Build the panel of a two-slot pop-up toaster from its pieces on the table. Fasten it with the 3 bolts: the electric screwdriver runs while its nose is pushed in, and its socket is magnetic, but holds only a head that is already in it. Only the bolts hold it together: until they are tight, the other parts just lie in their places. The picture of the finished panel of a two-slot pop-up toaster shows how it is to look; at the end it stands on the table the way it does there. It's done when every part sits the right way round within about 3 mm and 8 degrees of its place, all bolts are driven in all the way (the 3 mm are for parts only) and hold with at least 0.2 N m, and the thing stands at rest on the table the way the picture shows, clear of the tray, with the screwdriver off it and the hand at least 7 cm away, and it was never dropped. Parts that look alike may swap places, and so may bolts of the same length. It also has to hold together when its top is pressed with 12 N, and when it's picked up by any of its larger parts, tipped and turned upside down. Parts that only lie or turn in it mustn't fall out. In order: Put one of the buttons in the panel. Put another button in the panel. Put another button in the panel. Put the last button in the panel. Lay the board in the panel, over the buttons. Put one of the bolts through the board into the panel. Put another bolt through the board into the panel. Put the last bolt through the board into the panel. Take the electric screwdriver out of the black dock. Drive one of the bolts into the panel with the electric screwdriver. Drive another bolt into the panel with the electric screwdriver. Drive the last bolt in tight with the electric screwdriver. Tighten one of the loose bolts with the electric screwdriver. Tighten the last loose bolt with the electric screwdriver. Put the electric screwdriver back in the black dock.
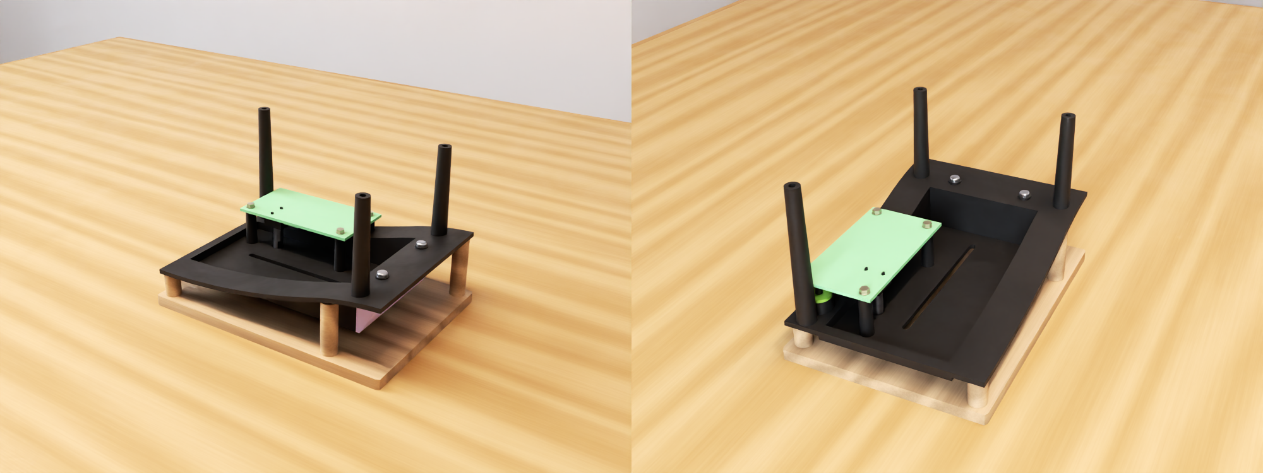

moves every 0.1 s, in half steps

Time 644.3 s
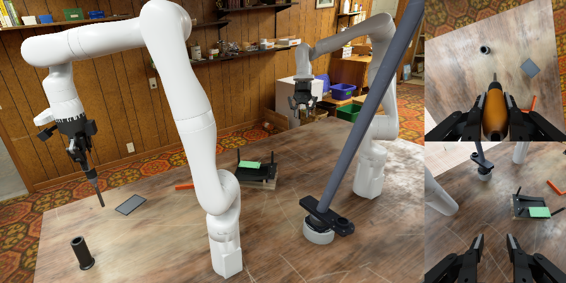C526 R589614531479577440405500532040e664529532 L391591414499600500482500598030e468503401

L423522438501468502500
L428532442499468502500
L439540450499470502500
L456546465500480500500
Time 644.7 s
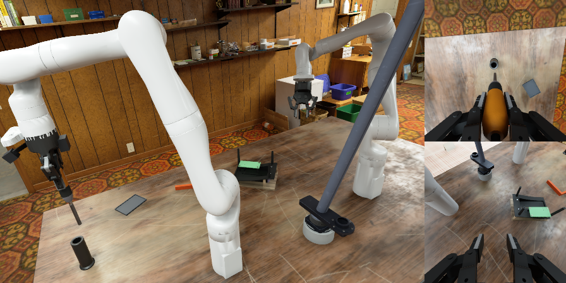C526 R589614531479577440405500532040e664529532 L376597402499600500460500592030e454508405

L477544480500488500500
L493532496
L498518501
L499506502
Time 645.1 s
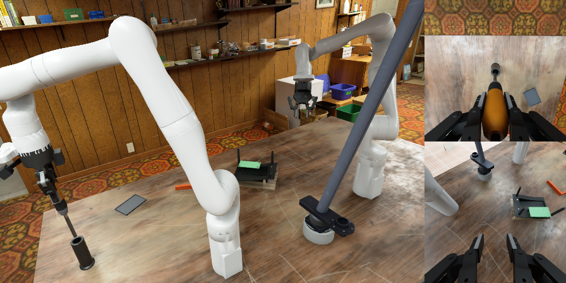C526 R589614531479577440405500532040e664529532 L373605400499600500455500589030e450509406

hold
hold
hold
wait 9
L500502500
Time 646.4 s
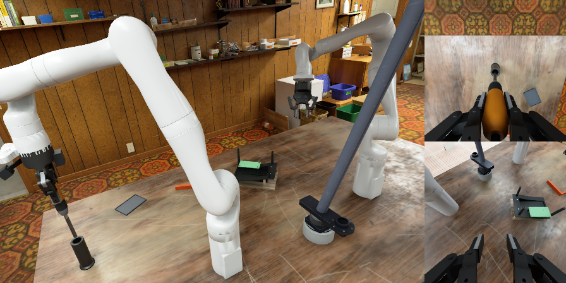C526 R589614531479577440405500532040e664529532 L373605400499600500456500590030e450509406

L500508500
L500516500
L500524500
L500532500
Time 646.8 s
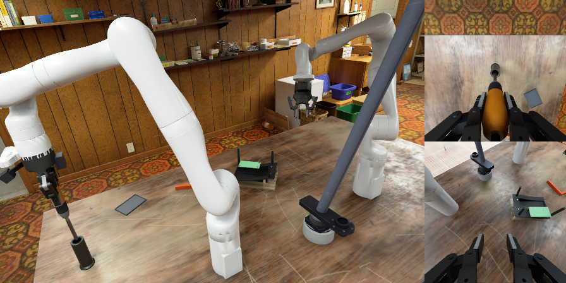C526 R589614531479577440405500532040e664529532 L373608400499600500456500590030e449510406

L500540500
L500552500
L500562500
L502566499
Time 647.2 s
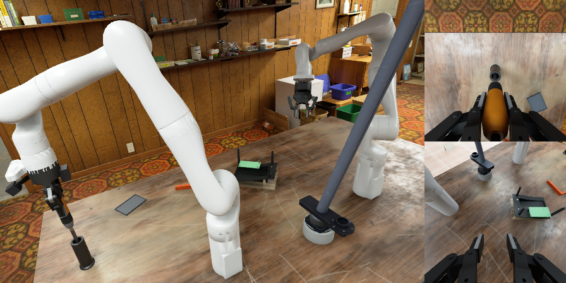C526 R589614531479577440405500532040e664529532 L372620400500600499456500590030e446512407

L502564499
L502560499
L502548501e483512512
L501530502
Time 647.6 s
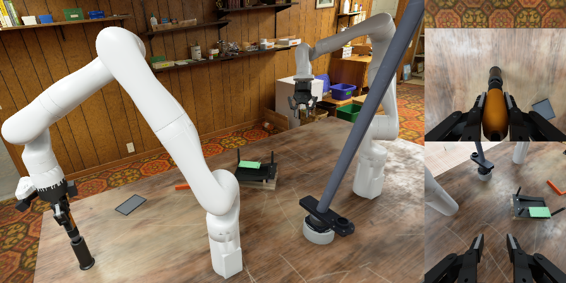C526 R589614531479577440405500532040e664529532 L373632400499600500455500590030e441514408

L499516502
L498506499
L500504500
hold
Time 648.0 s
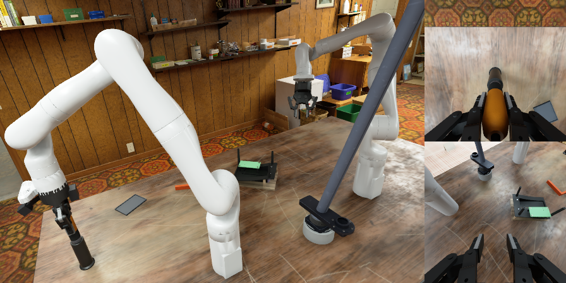C526 R589614531479577440405500532040e664529532 L373635400499600500456500590030e440515409

L500500500
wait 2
L500500500501500502522
L500502500
L500502500500500500500
hold
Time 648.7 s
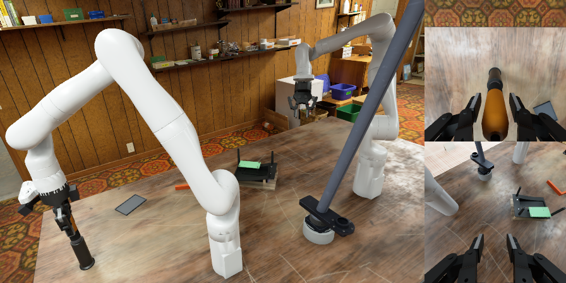C526 R589614531479577440405500532040e664529532 L373635400499600500456500590052e440515409

hold
L500494500
L500486500
L500464500
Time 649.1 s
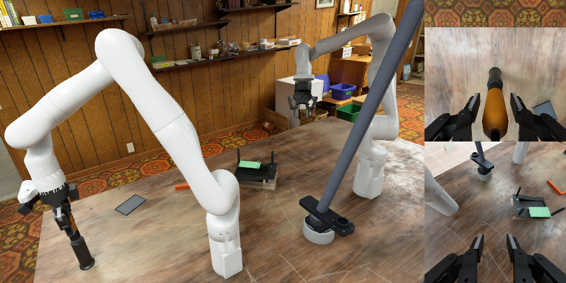C526 R589614531479577440405500532040e664529532 L373634400499600500456500590052e441514409

L500444500
L498428501
L500428500
L502428499
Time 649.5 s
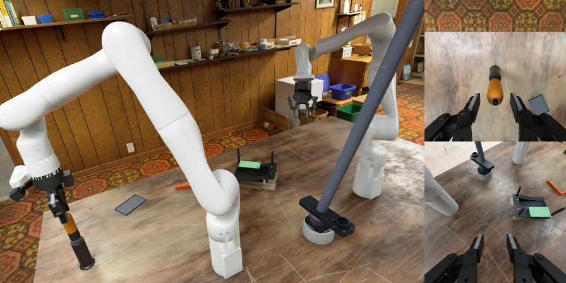C526 R589614531479577440405500532040e664529532 L373620400499600500456500590052e446511407

L500428500
L500442500
L500462500
L500484500
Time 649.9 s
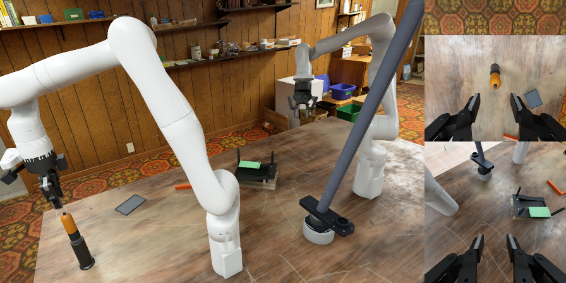C526 R589614531479577440405500532040e664529532 L373608400499600500456500590052e450509405

L500494500
hold
hold
hold
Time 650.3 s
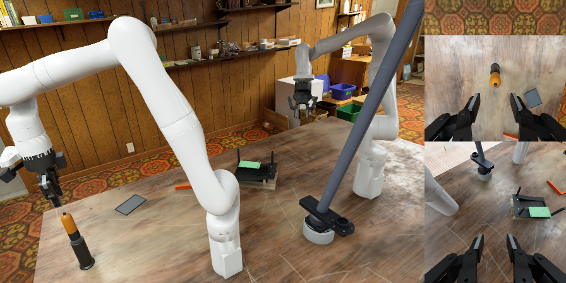C526 R589614531479577440405500532040e664529532 L373607400499600500456500590052e450510405

hold
hold
hold
hold
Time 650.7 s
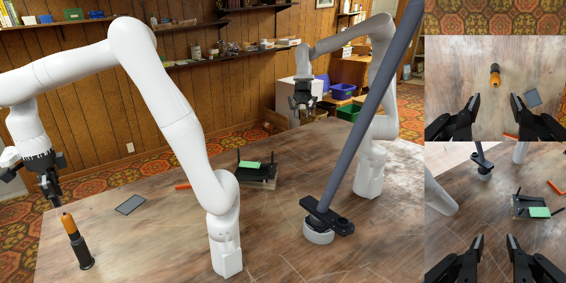C526 R589614531479577440405500532040e664529532 L373607400499600500456500590052e450510405

done
